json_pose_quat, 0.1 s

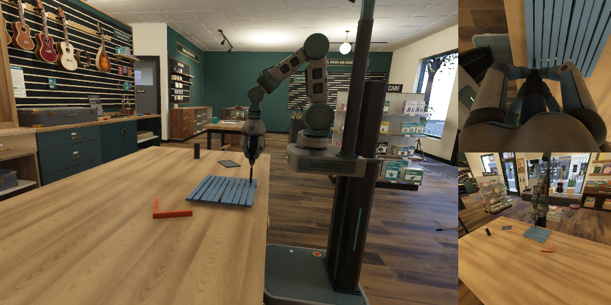R 339 164 163, 0 -1 -100, 69 -73 1, 25, tips 0 -23 155, 22 0 156, 0 21 156, -22 0 156. Base. Camera 289 1224 398, 14 -97 -21, -99 -15 4
{"arm": {"position": [0.339, 0.164, 0.163], "rotation": [0.003, 0.929, 0.371, 0.001], "gripper": 0.025, "thumb": [0.000, -0.023, 0.155], "index": [0.022, 0.000, 0.156], "middle": [0.000, 0.021, 0.156], "ring": [-0.022, 0.000, 0.156]}, "base": [0.000, 0.000, 0.000]}

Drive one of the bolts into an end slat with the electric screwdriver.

{"arm": {"position": [0.339, 0.164, 0.162], "rotation": [0.003, 0.929, 0.370, 0.000], "gripper": 0.010, "thumb": [0.000, -0.009, 0.148], "index": [-0.005, 0.001, 0.139], "middle": [0.000, -0.004, 0.141], "ring": [0.005, 0.001, 0.139]}}
